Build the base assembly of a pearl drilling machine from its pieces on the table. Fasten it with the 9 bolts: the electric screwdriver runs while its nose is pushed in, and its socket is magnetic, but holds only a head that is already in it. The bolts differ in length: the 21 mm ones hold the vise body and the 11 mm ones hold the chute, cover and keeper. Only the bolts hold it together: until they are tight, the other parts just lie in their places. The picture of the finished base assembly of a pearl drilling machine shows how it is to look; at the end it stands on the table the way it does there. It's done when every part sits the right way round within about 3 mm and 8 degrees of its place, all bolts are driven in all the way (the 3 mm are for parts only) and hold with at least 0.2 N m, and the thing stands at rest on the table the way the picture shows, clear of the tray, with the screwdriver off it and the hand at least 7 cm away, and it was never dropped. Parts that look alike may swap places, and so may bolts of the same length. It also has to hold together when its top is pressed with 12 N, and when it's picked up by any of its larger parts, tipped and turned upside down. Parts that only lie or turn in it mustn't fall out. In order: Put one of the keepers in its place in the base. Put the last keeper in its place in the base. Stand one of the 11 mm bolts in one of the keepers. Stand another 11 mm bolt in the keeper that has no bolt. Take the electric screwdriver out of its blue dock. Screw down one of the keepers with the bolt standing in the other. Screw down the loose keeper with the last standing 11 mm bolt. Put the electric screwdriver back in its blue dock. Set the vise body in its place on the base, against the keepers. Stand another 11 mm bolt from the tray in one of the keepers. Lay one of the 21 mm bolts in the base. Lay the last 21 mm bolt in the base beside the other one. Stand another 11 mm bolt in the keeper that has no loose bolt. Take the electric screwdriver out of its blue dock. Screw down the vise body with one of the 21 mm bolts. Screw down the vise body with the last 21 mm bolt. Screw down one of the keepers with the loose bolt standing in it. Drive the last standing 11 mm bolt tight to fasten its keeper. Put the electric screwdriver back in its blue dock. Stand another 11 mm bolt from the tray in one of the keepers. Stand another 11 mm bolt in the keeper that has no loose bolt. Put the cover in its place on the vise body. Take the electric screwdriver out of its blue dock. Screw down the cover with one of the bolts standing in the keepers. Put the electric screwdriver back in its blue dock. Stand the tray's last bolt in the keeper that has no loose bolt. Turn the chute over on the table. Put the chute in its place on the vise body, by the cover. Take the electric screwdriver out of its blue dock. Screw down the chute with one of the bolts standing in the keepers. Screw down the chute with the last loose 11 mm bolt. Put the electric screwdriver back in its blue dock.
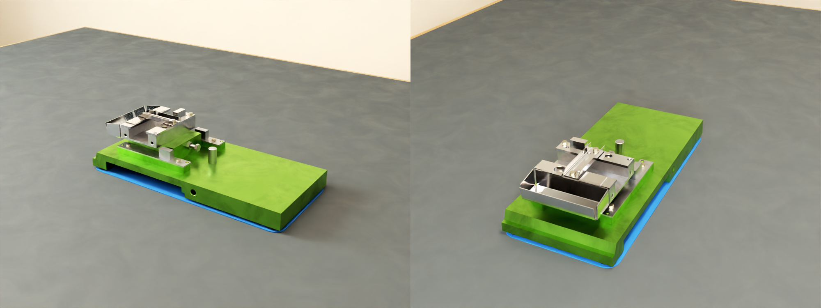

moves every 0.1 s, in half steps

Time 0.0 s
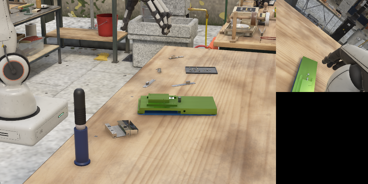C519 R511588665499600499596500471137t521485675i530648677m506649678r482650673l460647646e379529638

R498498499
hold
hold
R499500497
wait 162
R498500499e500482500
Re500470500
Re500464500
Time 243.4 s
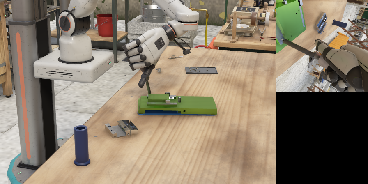C519 R490624666416543532475522406000t594635612i531552596m508551581r484550578l459560591e478537734

R496498500
hold
hold
R497498501
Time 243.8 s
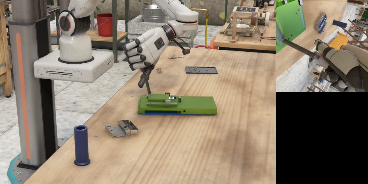C519 R490624666416543532475522406000t594635612i531552595m508551581r484550578l459560591e477536734

R503496503497502503500
R510494506494502510500
R515492511492500514500
R519492512491500516500
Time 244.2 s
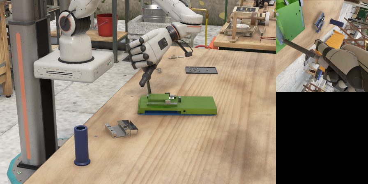C519 R492622667413539530474516405000t594635612i531552595m508551581r484550578l459560591e480538734

R519494512491500516500
R519496512491502516500
R519496512491502516500
R519496512494500515500
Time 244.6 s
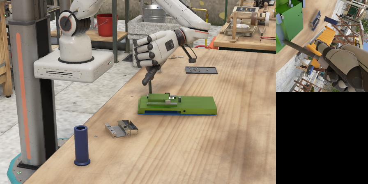C519 R497621669409530528472507404000t594635612i531552595m508551581r484550578l459560591e486544734

R514498508495500511500l500500499
R505500504
hold
hold
hold
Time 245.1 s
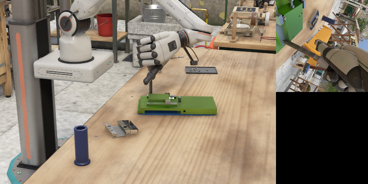C519 R498621670408527528472504404000t594635612i531552595m508551581r484550578l459560591e489546734

hold
hold
hold
hold
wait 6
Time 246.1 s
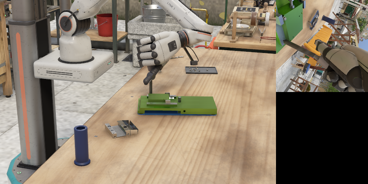C519 R498621670408527528472504404000t594635612i531552595m508551581r484550578l459560591e489546734

hold
hold
hold
R497504501
hold
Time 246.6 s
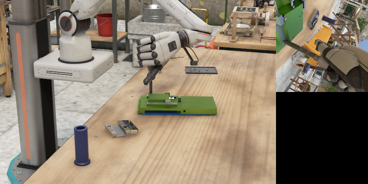C519 R498621670408527528472504404000t593635612i531552595m508551581r484550578l459560591e489546734

hold
hold
R497504501
hold
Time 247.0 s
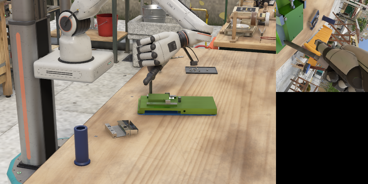C519 R498621670408527528472504404000t593635613i531552595m508551581r484550578l459560591e489546734

hold
hold
R500504500
hold
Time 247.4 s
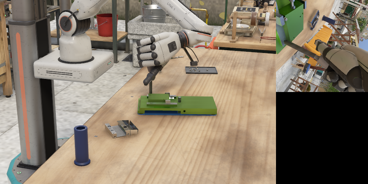C519 R498622670408527528472504404000t593635613i531552595m508551581r484550578l459560591e489547734

hold
R497504501l500500499
hold
hold
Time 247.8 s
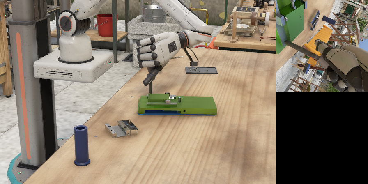C519 R498622670408527528472504404000t593635613i531552595m508551581r484550578l459559591e489547734

hold
hold
R499504502
hold
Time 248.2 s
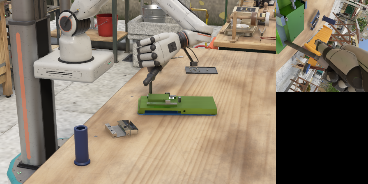C519 R498622670408527528472504404000t593635613i531552595m508551581r484550578l459559591e489547734

hold
hold
R497504501
hold
